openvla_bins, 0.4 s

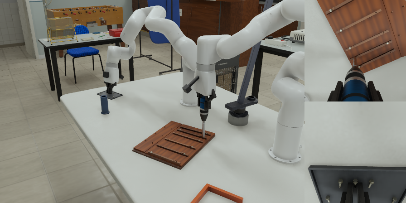R -278 -77 1907, -13 97 21, 75 23 -61, 7. L 224 4 1260, 3 92 39, -48 -33 81, 37. Camera 688, -3 -92 -39

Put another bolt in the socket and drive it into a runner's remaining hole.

128 128 128 128 128 128 0 128 128 128 128 128 128 79
